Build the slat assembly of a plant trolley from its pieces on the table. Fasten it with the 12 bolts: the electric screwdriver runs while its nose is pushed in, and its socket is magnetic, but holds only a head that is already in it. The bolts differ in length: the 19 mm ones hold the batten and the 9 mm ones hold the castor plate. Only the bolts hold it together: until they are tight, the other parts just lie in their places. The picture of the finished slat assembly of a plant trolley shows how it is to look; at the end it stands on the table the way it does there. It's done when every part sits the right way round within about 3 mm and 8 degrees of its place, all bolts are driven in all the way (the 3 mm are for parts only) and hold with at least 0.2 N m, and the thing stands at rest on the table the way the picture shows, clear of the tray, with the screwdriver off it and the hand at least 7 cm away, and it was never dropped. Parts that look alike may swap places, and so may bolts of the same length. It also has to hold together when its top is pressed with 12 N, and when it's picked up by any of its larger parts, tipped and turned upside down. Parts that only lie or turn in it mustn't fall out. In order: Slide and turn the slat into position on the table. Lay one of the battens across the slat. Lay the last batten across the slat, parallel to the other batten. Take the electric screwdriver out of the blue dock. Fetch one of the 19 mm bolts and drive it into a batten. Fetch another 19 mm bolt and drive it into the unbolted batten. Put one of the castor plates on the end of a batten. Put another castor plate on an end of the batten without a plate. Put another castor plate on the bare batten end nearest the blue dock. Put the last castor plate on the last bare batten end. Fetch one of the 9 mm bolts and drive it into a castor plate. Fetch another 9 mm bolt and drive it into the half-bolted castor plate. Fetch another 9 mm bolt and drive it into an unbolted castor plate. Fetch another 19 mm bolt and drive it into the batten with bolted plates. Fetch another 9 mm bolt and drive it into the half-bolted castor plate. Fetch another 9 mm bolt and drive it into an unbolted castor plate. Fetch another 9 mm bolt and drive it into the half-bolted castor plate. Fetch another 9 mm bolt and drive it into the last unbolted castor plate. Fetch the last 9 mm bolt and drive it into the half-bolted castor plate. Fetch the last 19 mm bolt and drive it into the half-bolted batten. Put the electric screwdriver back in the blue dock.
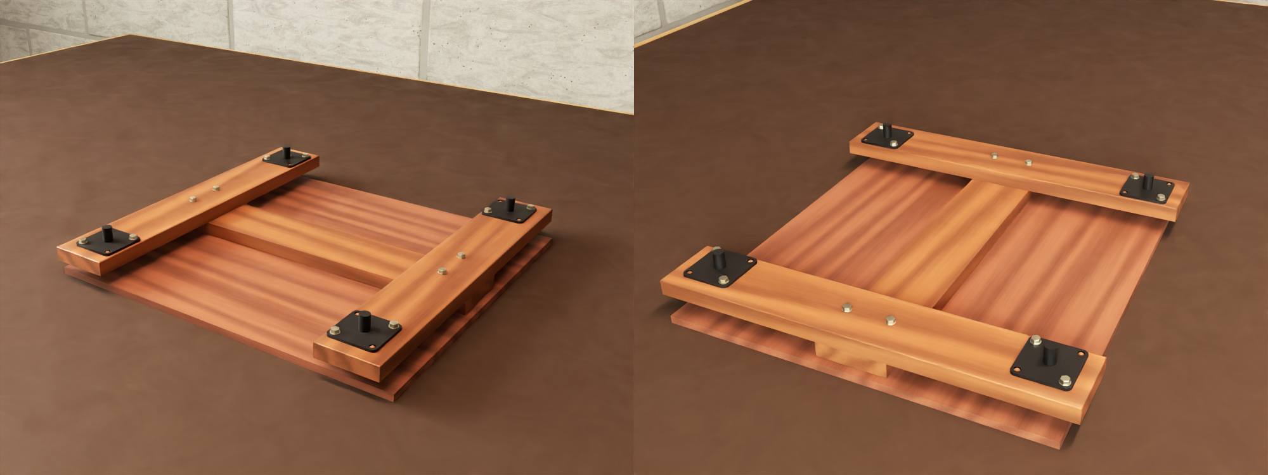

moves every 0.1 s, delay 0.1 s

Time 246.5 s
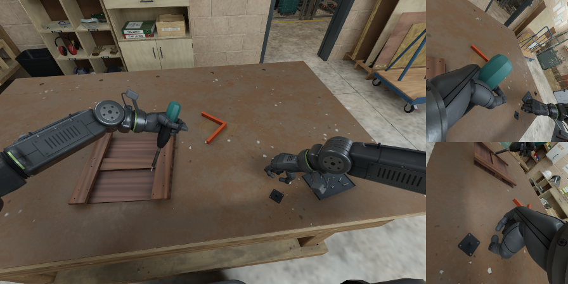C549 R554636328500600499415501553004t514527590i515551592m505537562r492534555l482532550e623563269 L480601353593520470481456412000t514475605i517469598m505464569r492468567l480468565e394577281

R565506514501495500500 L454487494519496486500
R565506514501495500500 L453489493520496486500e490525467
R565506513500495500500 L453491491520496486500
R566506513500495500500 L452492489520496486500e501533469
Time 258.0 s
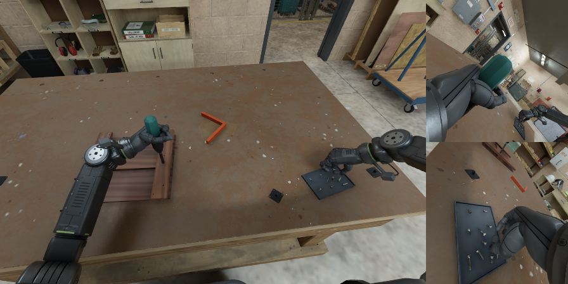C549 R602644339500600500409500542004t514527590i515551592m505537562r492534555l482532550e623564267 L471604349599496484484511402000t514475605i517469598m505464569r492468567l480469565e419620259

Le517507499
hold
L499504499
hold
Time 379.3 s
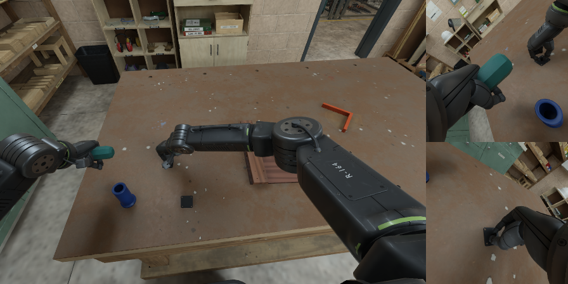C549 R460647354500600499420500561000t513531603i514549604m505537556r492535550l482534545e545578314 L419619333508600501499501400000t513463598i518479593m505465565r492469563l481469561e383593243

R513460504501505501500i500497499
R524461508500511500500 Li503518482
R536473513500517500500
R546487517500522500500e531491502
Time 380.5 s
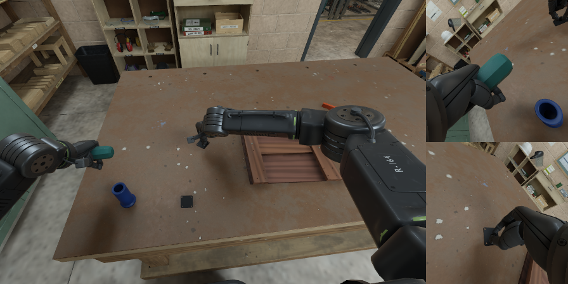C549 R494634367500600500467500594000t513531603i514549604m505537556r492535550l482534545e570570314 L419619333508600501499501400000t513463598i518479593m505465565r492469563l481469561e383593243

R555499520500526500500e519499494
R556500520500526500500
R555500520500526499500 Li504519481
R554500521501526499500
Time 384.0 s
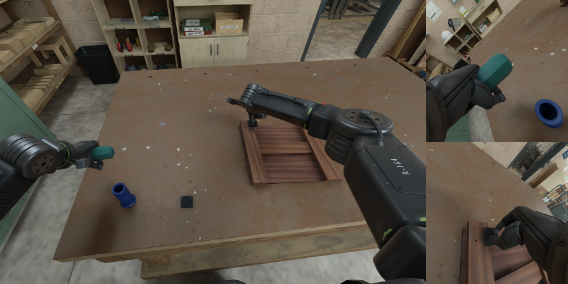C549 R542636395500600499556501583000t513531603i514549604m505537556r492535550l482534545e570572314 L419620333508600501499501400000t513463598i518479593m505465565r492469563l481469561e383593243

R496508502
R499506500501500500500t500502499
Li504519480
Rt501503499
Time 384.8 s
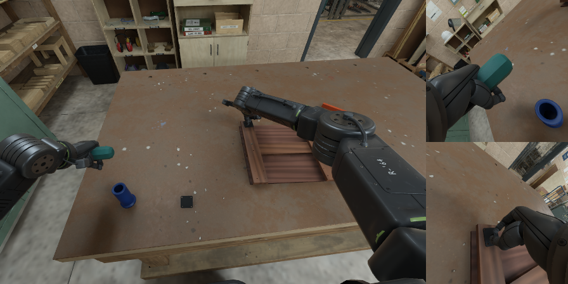C549 R539639397500600500556500583000t513531603i514549604m505537556r492535550l482534545e566574314 L419620333508600501499501400000t513463598i518479593m505465565r492469563l481469561e383593243

hold
Li503518482
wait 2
R501499498500501500500 Li504519481
R501500498500505500500
R501500498500508500500
R501501499500507500500 Li504519480
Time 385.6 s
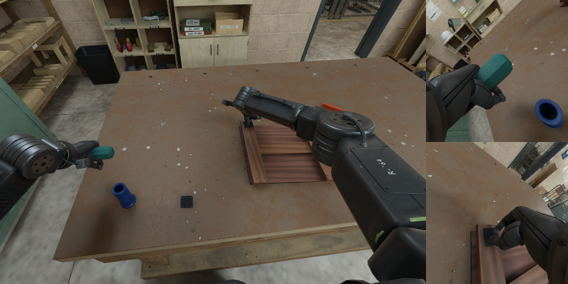C549 R539639397500600500558500582000t513531603i514549604m505537556r492535550l482534545e565574314 L419620333508600501499501400000t513462598i518478594m505465565r492469563l481469561e383593243

R502501499
R502501499500502500500
Rt501502500i500498500
Rt500501500i500499500
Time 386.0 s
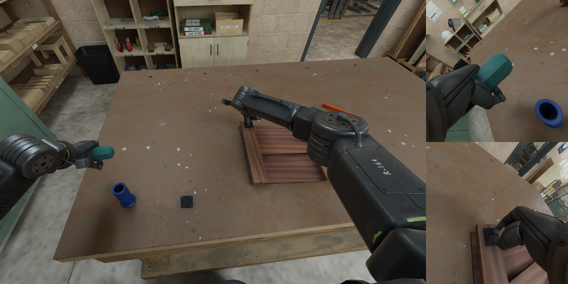C549 R539640397500600500562500579000t513531603i514549604m505537556r492535550l482534545e563574315 L419620333508600501499501400000t513463598i518479593m505465565r492469563l481469561e383593243

R501500498t500499500i500501500 Li504518481
Rt500498500i500501500 Li503518482
Rt500498500i500502500
Rt500498500i500502500
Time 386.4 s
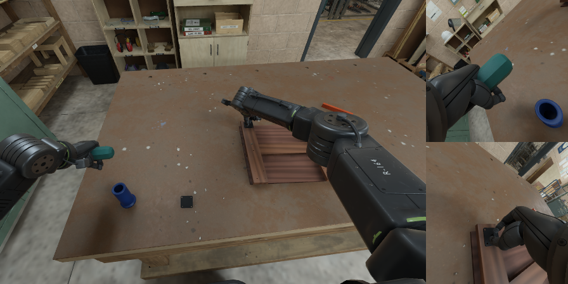C549 R539640397500600500562500579001t513530604i513550605m505537556r492535550l482534545e563574315 L419620333508600501499501400000t513463598i518479594m505465565r492469563l481469561e383593243

Rt500498500i500502500 Li504519480
R501499499t500498500
hold
Li504518481
Rt500498500i500501500m500500502r500500502l500500501
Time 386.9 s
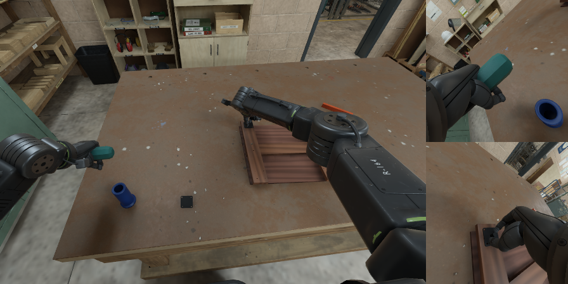C549 R539640397500600500562500579005t513527604i513552605m505537556r492535550l482534545e563574315 L419620333508600501499501400000t513463598i518479593m505465565r492469563l481469561e383593243

Rt500497501i499502501m500500504r500499504l500500502
R501497498t500497501i499503501m500500505l500500503
R502490497t500497501m500500504r500499503l500499503 Li503518482
R505483495m500500502r500500502l500499503
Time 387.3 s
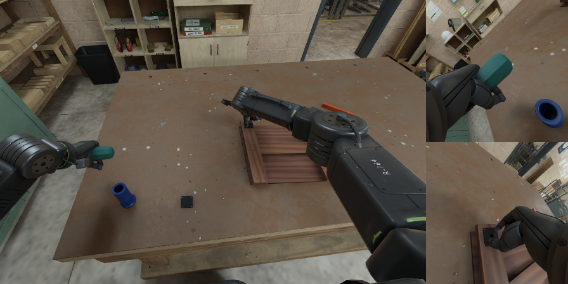C549 R539640397500600500562500579009t512524604i513554605m505537560r492534554l482534547e563574315 L419620333508600501499501400000t513463598i518479593m505465565r492469563l481469561e383593243

R514479488i500501500m500500502
R522479481m500500501 Li504518481
R524484480e537488493
R521489483
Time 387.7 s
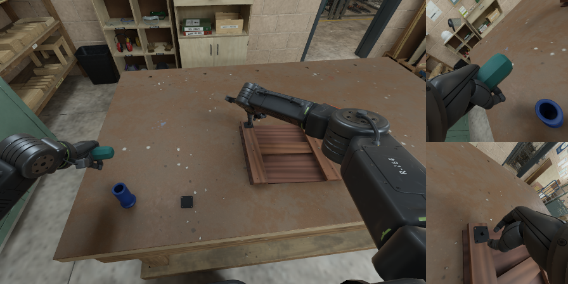C549 R543634393500600501562499579010t512523605i513555606m505537562r492534555l482533550e570572314 L419620333509600501499501400000t513463598i518479593m505465565r492469563l481469561e383593242

R514494489
hold
hold
hold
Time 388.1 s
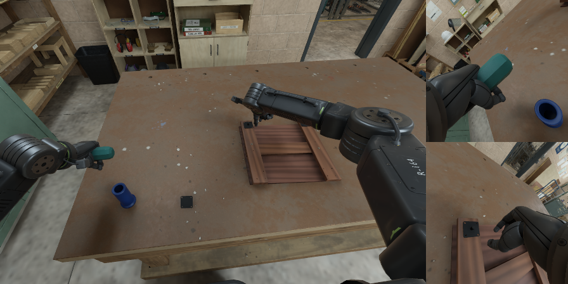C549 R547632390500600500562500579010t512523605i513556606m505537562r492534555l482533550e578570312 L419620333508600501499501400000t513463598i518479593m505465565r492469563l481469561e383593243

Li503517483
hold
hold
Li503518482
hold
hold
Li504519481
hold
hold
Li504519480
hold
hold
hold
Li504518481
hold
Li503518482
hold
hold
Li504518481
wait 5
Li503517483
hold
hold
Li503518482
hold
hold
Li504519481
hold
hold
R498499497500498500500 Li504519480
R495499493500495500500
R489500487500490500500
R482501480500485500500
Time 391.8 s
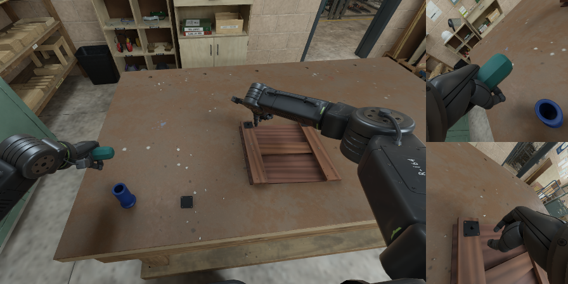C549 R547632390500600500560500580010t512523605i513556606m505537562r492534555l482533550e579569312 L419620333508600501499501400000t513463598i518479594m505465565r492469563l481469561e383593242

R477501474500481500500 Li504518481
R474501470500478501500
R472502468500476501500 Li503518482
R472503467500475501500
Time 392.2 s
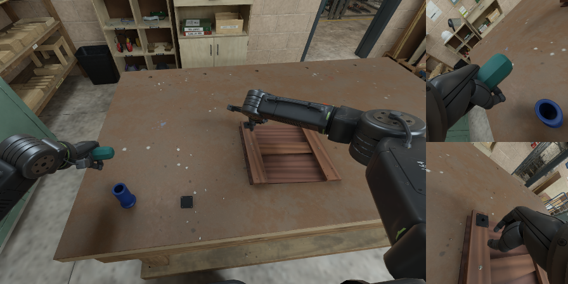C549 R540632383500600501545499589010t512523605i513556606m505537562r492534555l482533550e583570310 L419620333508600501499501400000t513463598i518479593m505465565r492469563l481469561e383593243

R471503467499475500500e511499495
R471503467499475500500 Li504518481
R471502467499475500500
R471502467500475501500
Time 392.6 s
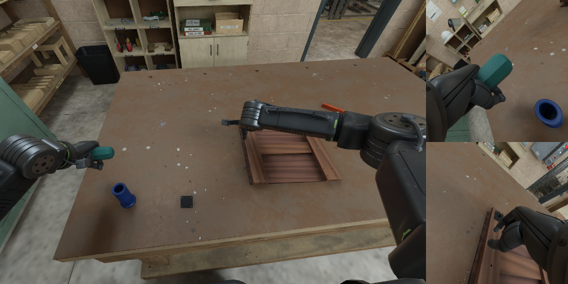C549 R530633373500600501520499598010t512523605i513556606m505537562r492534555l482533550e587569308 L419620333508600501499501400000t513463598i518479594m505465565r492469563l481469561e383593243

R471501467500475501500
R470502466500475501500e502499499
R470502466499476500500 Li503517482
R470501466499476500500
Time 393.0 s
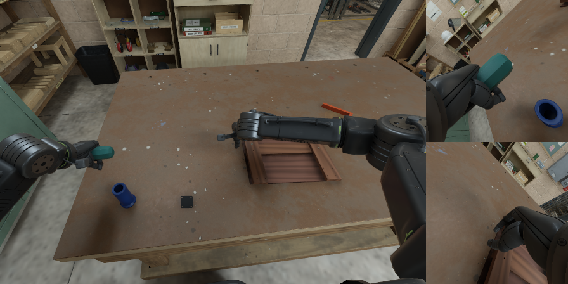C549 R521634363500600501493499600010t512523605i513556606m505537562r492534555l482533550e589570307 L419620333508600501499501400000t513463598i518479593m505465565r492469563l481469561e383593243

R470501467499475500500
R470501467500475501500
R470501468500475501500
R471501468500475501500 Li503517483
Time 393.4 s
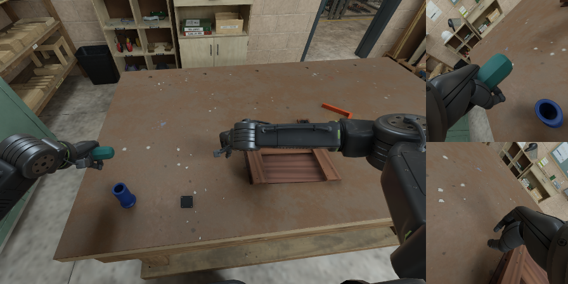C549 R511635353500600500466500594010t512523605i513556606m505537562r492534555l482533550e589570307 L419620333508600501499501400000t513463598i518479593m505465565r492469563l481469561e383593243

R470501468500475500500e491497506
R470501468499475500500
R470501468499476500500 Li503518482
R471501467499476500500
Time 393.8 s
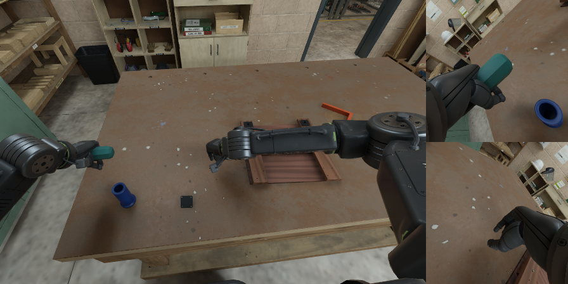C549 R501635344500600501442500582010t512523605i513556606m505537562r492534555l482533550e586569309 L419619333508600501499501400000t513463598i518479593m505465565r492469563l481469561e383593243

R471501467500476501500
R471501467500475501500 Li504518481
R472501468500476501500
R473500470500477500500e480494509
